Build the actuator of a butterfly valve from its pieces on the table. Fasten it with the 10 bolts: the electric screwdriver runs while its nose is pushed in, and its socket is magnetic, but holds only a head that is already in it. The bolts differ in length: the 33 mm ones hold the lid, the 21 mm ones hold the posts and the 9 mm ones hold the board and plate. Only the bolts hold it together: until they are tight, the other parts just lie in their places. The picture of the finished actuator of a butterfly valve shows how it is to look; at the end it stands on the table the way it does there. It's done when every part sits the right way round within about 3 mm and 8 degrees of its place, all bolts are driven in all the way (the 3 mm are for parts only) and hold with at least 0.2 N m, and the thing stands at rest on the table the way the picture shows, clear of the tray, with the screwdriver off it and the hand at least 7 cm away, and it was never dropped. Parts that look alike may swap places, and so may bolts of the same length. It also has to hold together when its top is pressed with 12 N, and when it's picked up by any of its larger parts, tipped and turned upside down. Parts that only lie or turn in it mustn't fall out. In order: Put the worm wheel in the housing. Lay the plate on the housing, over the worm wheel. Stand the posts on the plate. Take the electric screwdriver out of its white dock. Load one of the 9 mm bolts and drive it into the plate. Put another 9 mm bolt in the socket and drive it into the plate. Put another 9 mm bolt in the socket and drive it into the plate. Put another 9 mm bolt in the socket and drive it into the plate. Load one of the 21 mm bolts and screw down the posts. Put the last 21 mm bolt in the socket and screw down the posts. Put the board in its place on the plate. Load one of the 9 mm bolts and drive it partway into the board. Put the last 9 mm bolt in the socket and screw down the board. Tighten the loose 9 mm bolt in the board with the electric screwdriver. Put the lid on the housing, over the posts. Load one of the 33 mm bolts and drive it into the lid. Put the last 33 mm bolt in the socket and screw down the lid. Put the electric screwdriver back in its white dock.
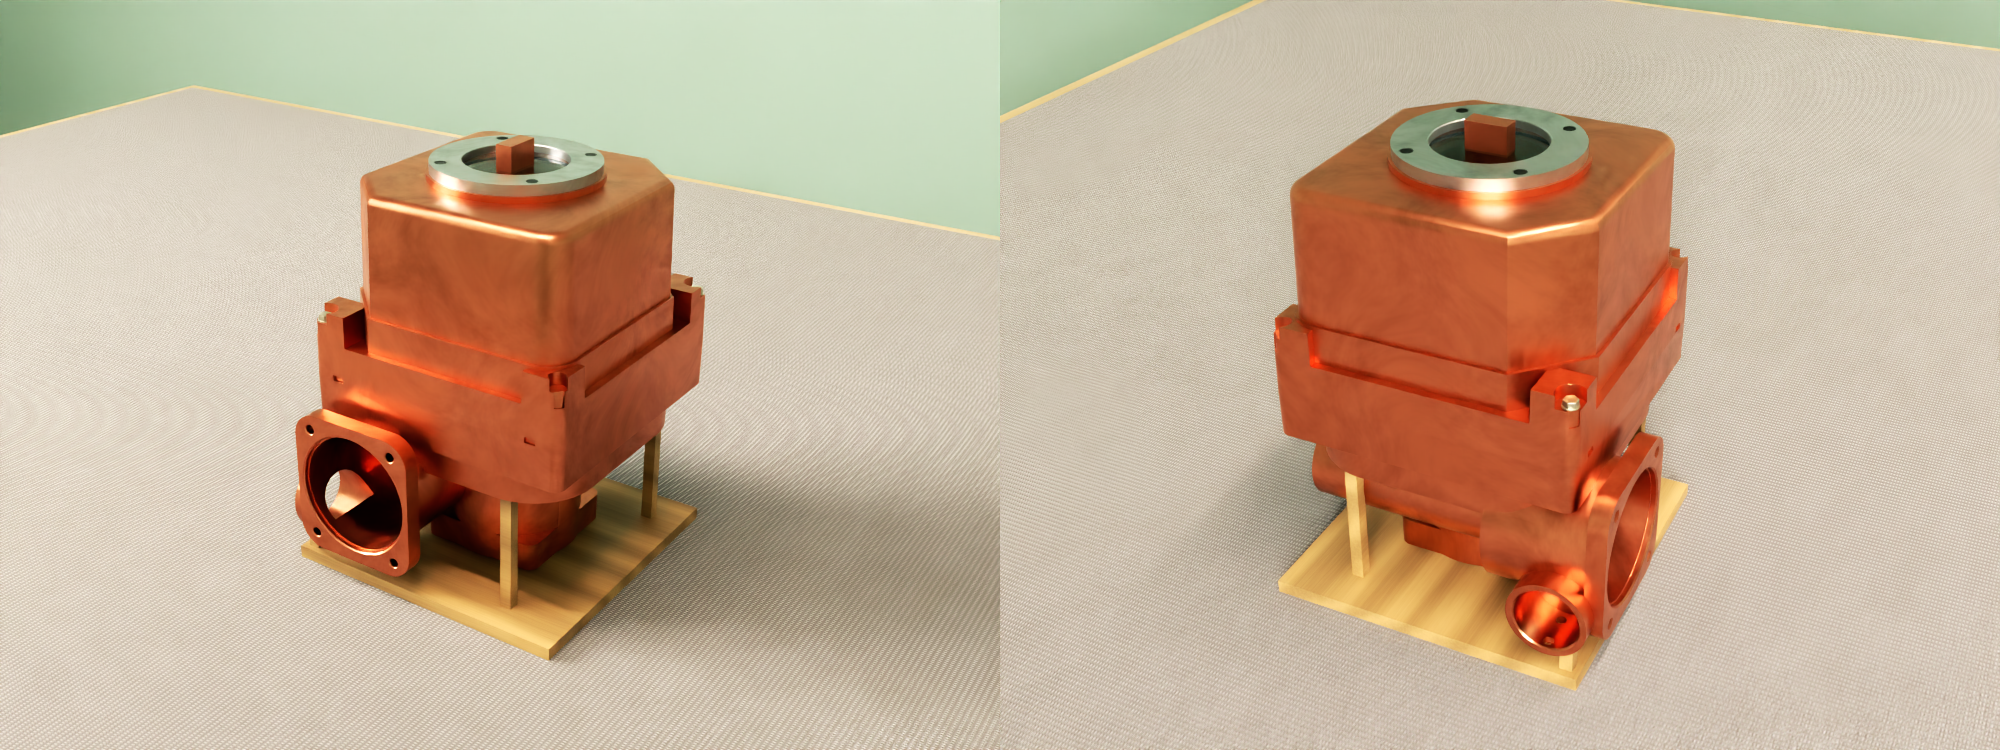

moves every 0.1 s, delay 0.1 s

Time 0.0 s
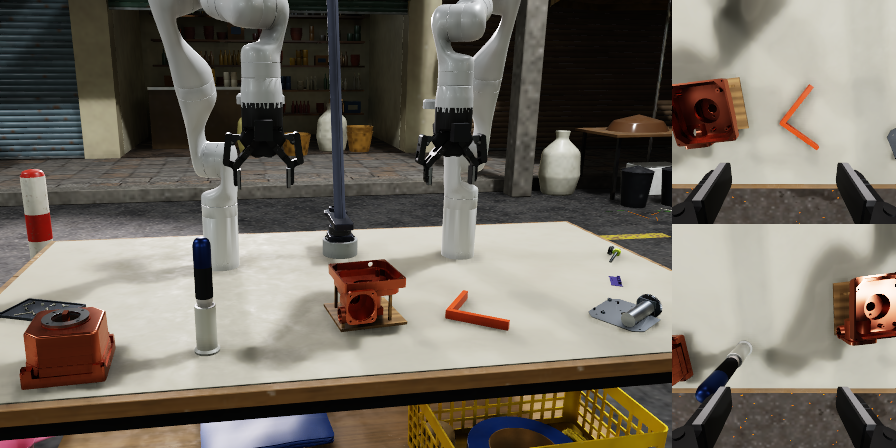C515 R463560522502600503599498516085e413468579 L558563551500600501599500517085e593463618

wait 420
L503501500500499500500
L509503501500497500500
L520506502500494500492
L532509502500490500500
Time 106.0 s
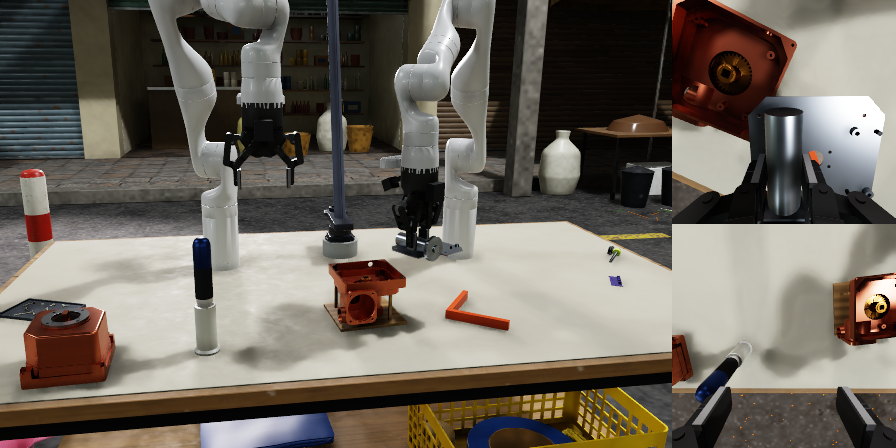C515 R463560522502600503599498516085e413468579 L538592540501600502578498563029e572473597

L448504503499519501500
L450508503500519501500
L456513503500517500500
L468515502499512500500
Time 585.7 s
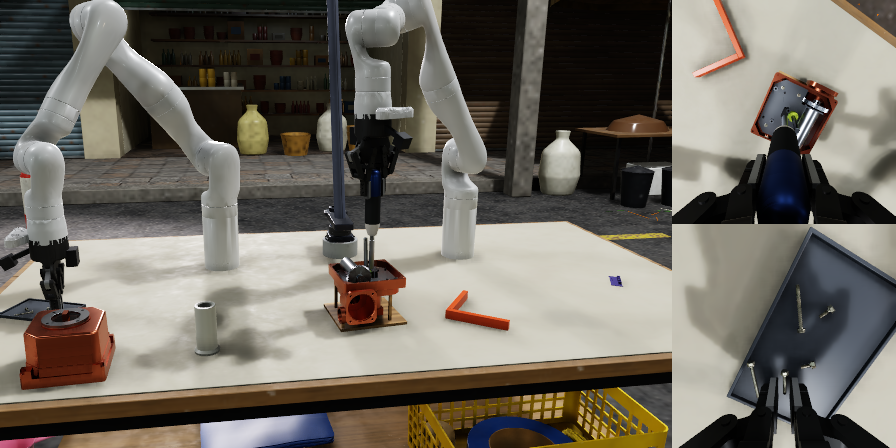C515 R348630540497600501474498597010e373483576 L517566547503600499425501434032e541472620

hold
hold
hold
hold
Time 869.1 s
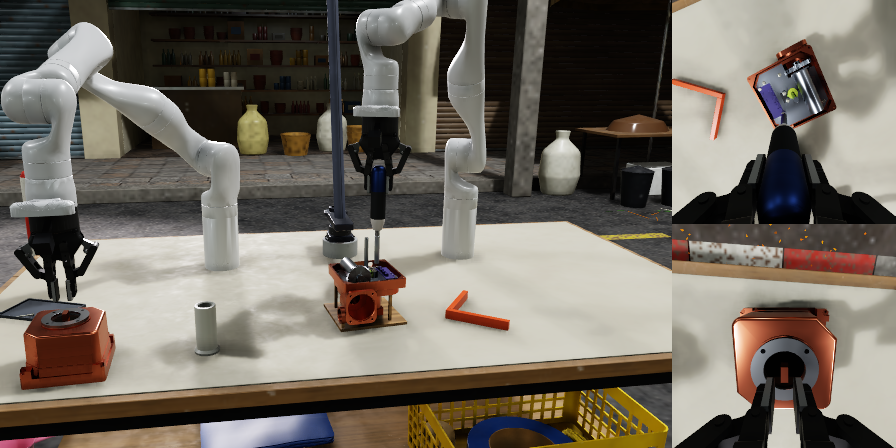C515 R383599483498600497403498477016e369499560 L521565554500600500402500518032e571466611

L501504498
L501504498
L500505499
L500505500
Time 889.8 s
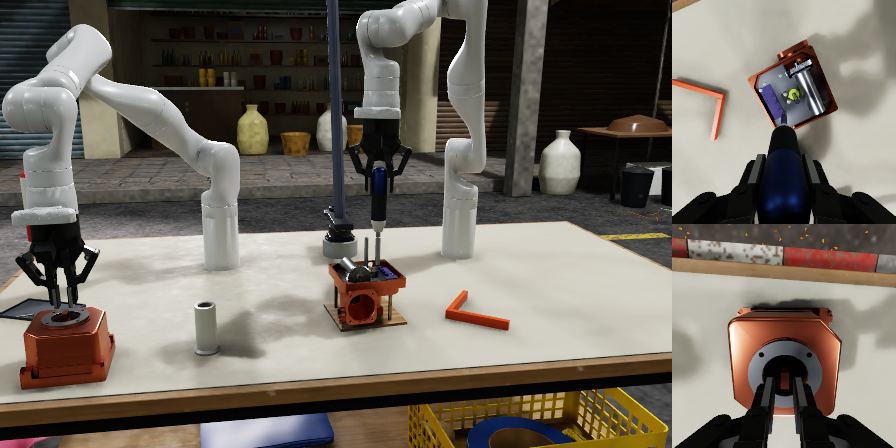C515 R383604483499600497403498477016e368501558 L521562553500600499402500518032e571466611

R498511501500501500500 L502464500
R499505500 L508464496
R500501500500500500484 L520470491
L536483484
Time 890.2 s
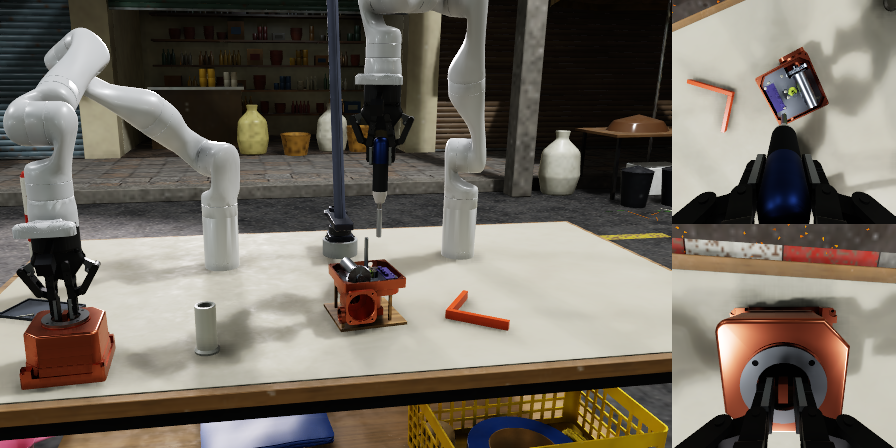C515 R383608483499600497402498478016e368501558 L523547552500600499402500518032e573465613

L547494480
R499498500 L551500478
L550500478
L549500477
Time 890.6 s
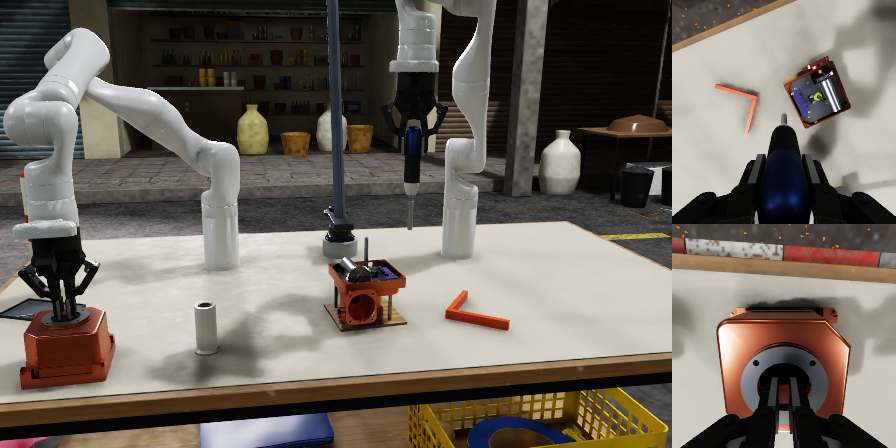C515 R383608484499600497403498478007e368502558 L540544545500600500402500518032e578464613

L548500477
L549499478
L550498478
L550498477
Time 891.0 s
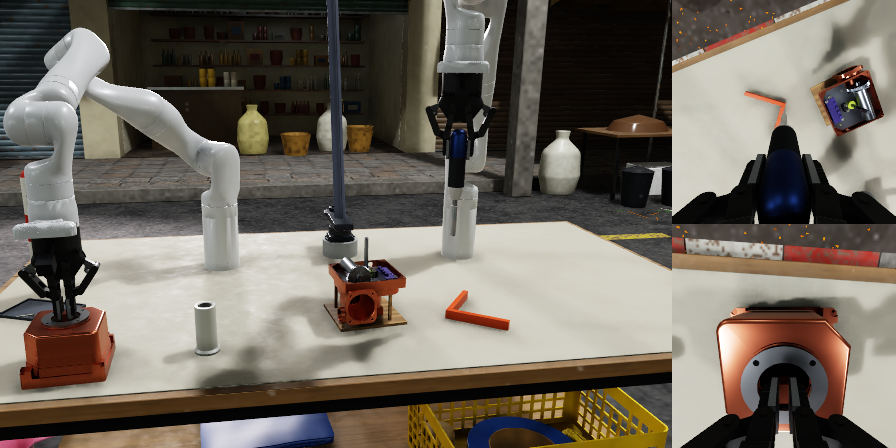C515 R383608484499600497403498478007e368501558 L563544534500600500402500518032e585466608

L550499477
L549499478
L547500479499500499500
L544500480
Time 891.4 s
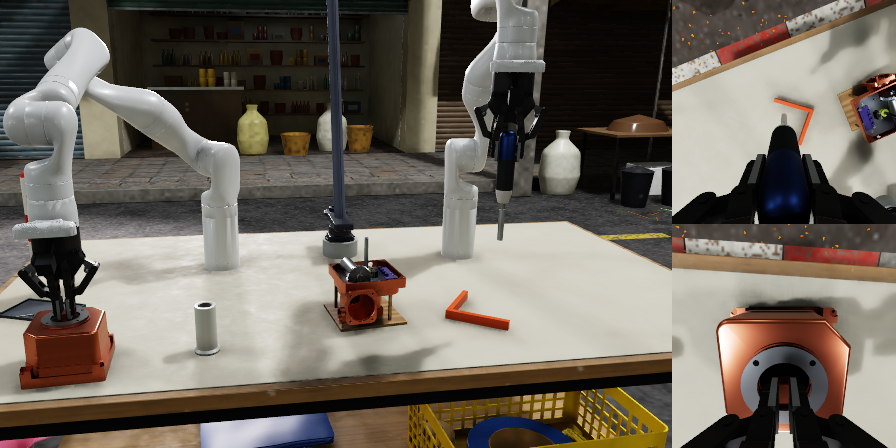C515 R383608484499600497403498478007e368501558 L584544524500600500402500518032e592470601

L537500483
L526499488
L514499493
L506499497
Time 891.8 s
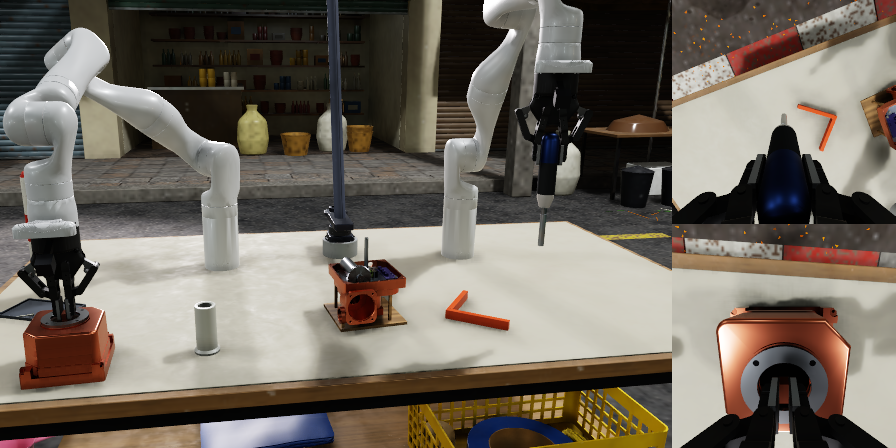C515 R383608484499600497403498478007e368501558 L598544518500600499402500518032e596473595

hold
hold
hold
hold
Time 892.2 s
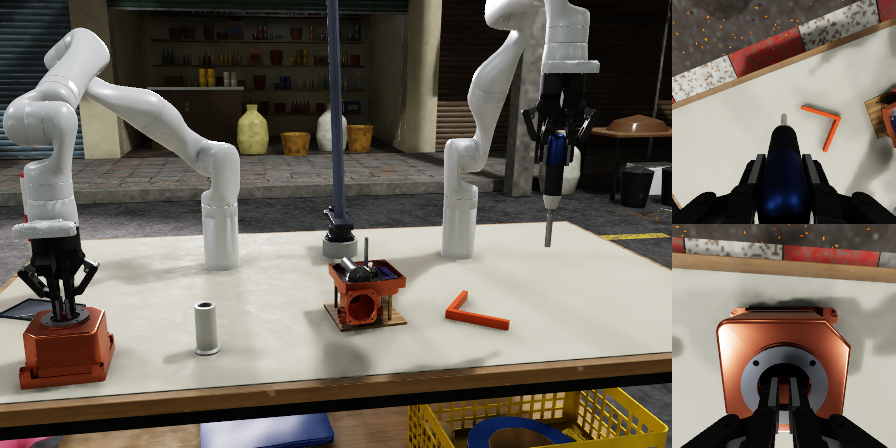C515 R383608484499600497403498478007e368502558 L599544517501600499402501518032e596473595

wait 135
R500497500
R501491500
R502482500500499501500
R504467501500498501500
R508457503500495500500e507485509
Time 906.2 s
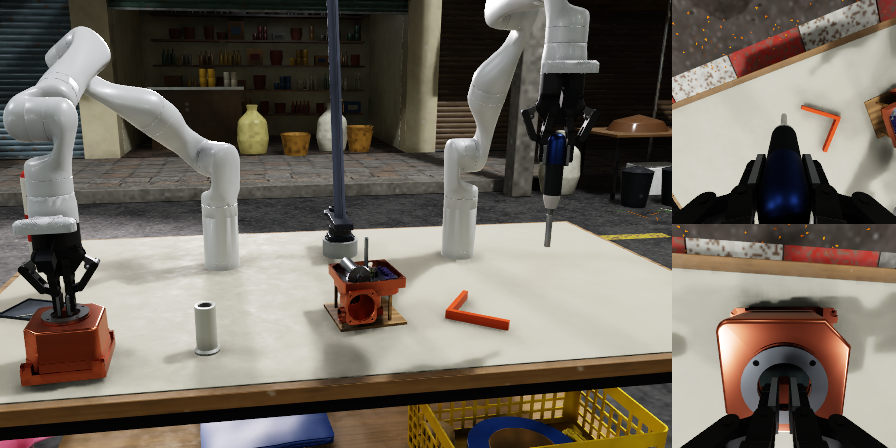C515 R383603484498600497403497477007e370499559 L599544517501600499402501518032e596473595

R514451506500491500500
R519450508500487500500
R524450510500484500500
R525453511500482500500
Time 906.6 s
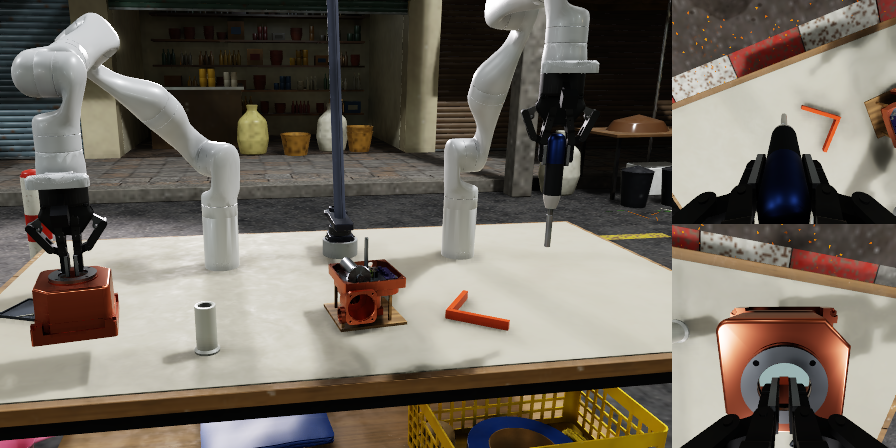C515 R390583487498600497408498462007e374490564 L599544517501600499402501518032e596473595

R526461513500481500500
R527469513500481500500e508489509
R528475514501481500500
R528478513501481500500
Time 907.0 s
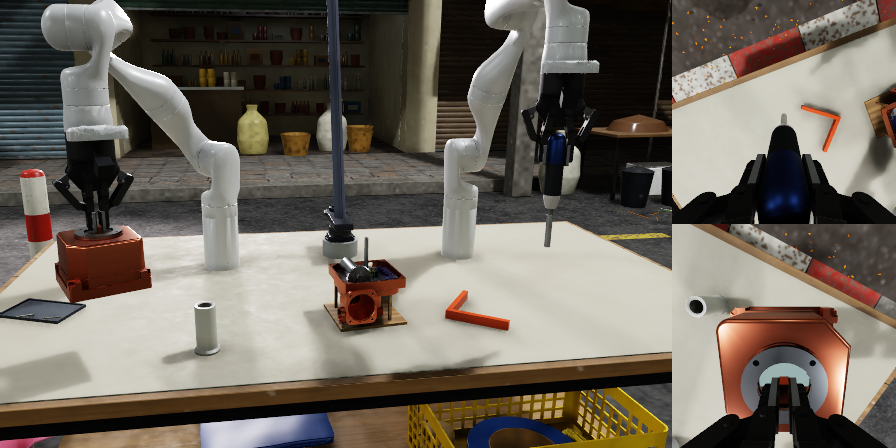C515 R400570492499600497420497441007e378485568 L599544517501600499402501518032e596473595

R529480513500482500500
R529483512500482499500
R528486512500481499500
R527488511501481500500
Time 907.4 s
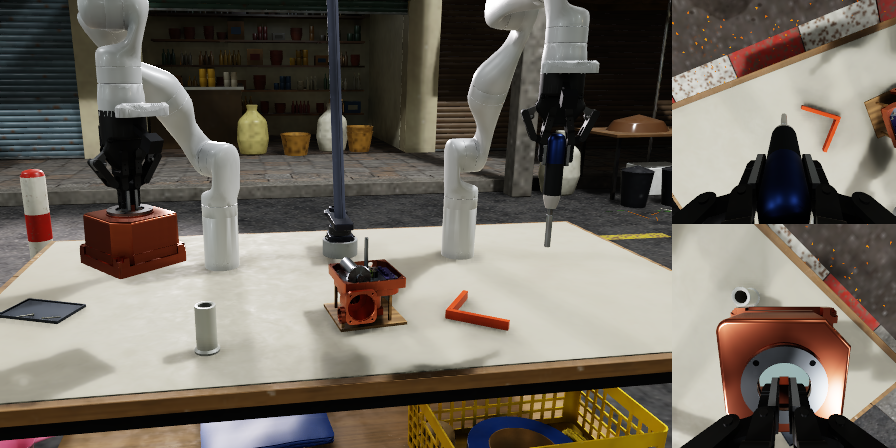C515 R414561498500600497442498418007e382481571 L599544517501600499402501518032e596473595

R528489512501481500500e505498499
R529489512500481500500
R527491512500481500500
R528492512500481499500
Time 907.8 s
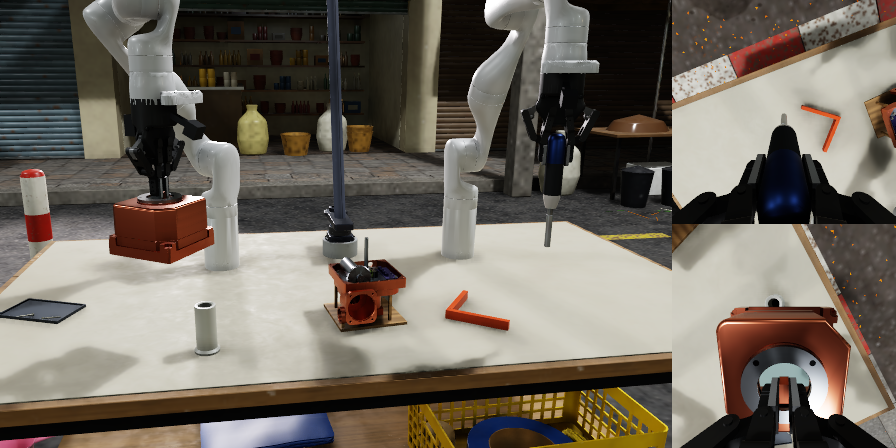C515 R426557504501600497468498405007e385480571 L599544517501600499402501518032e596473595

R527494512501481499500
R527494512501481499500
R527494512500482500500
R528495512500482500500
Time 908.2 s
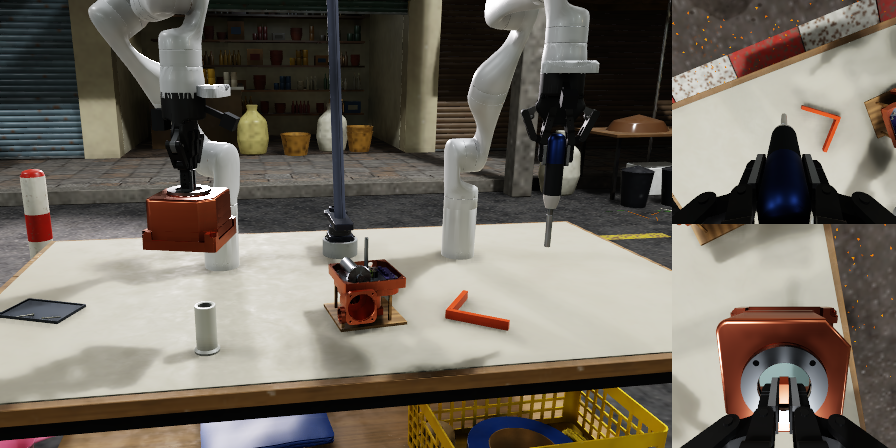C515 R436555509502600499492499400007e387479570 L599544517501600499402501518032e596473595

R529495513500481500500e507502493
R528496513500481500500
R528497513501481499500
R528498513501481499500
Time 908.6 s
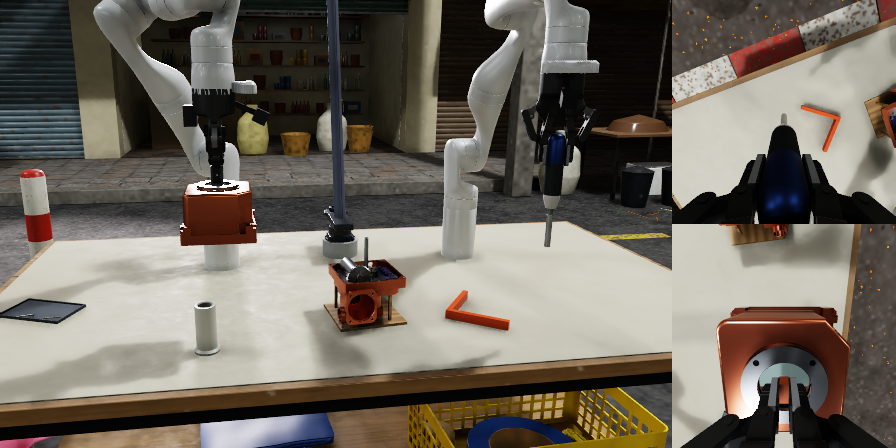C515 R449554515502600499524498403007e391480567 L599544517501600499402501518032e596473595

R528499512500481499500
R529499512500481500500
R528499512500481500500
R528499512500481500500
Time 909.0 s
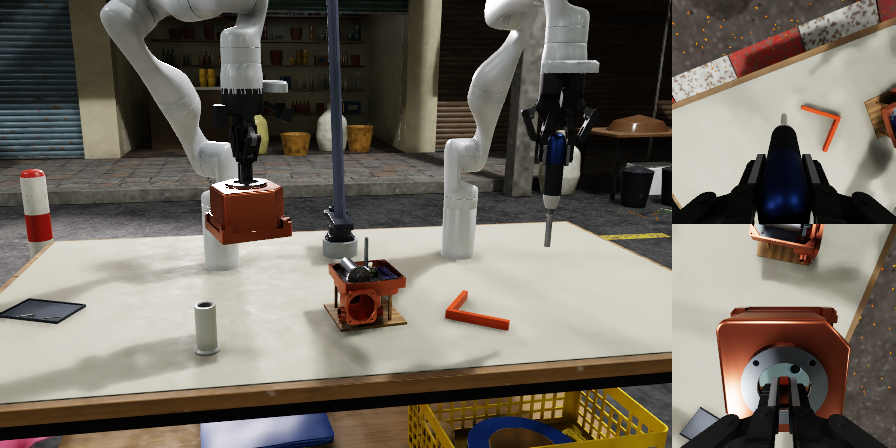C515 R459554520503600500547499412007e395480564 L599544517501600499402501518032e596473595

R528498512500481499500
R529497513500481499500e515506486
R527498513500482500500
R527500513501482500500
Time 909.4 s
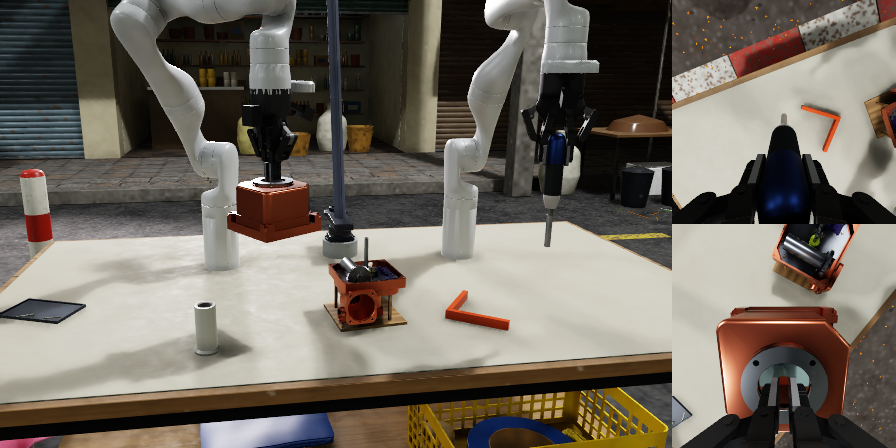C515 R472554526503600501573498431007e402483558 L599544517501600499402501518032e596473595

R527500513500481500500
R528500513500481499500
R529499514500481499500
R528500512500481500500
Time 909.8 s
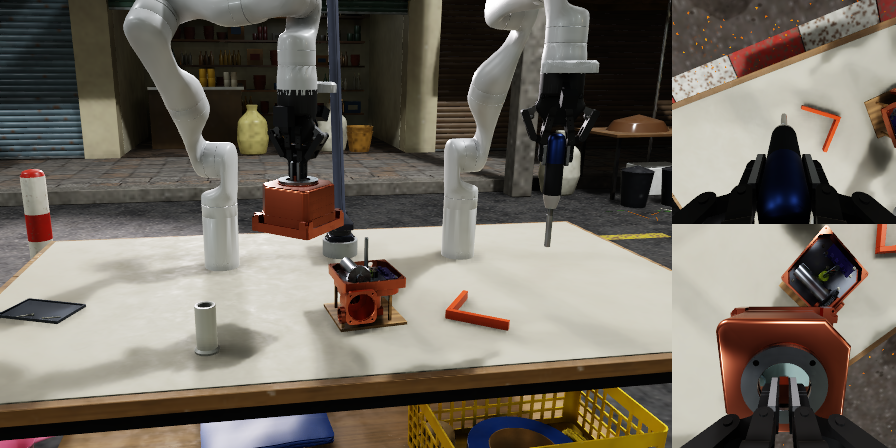C515 R483555532503600502589498454007e410485554 L599544517501600499402501518032e596473595

R528500512500481500500
R527501512500481500500
R527501512500481499500e523510489
R529501513500481499500
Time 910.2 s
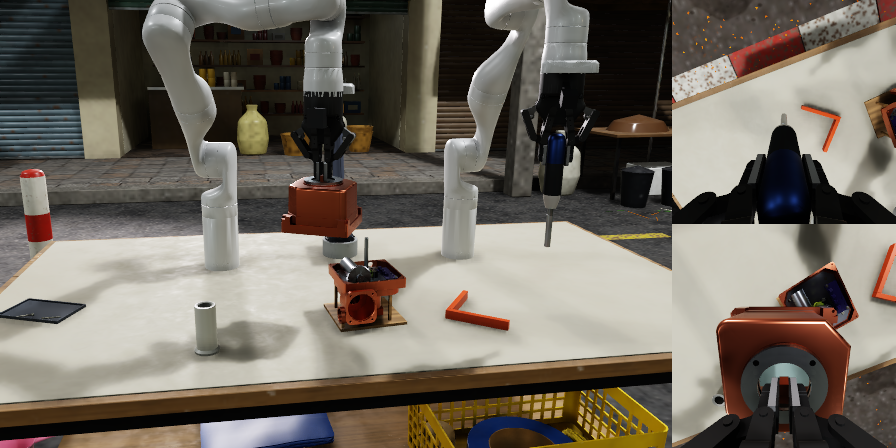C515 R494556536502600503598498481007e420489549 L599544517501600499402501518032e596473595

R529502513500481500500
R528504512500481500500
R527505512500482500500
R525509511500483500500
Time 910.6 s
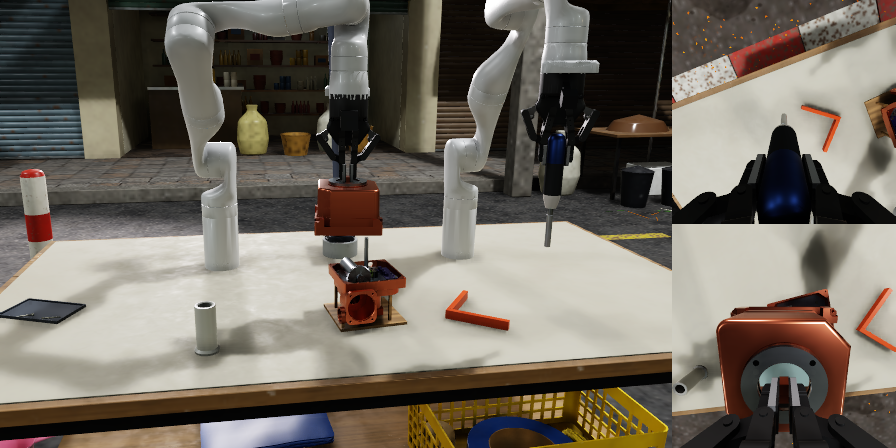C515 R506558541501600504599498510007e432493546 L599544517501600499402501518032e596473595

R520517509500487499500
R512526505500491499500e509515488
R505529502
R501526502
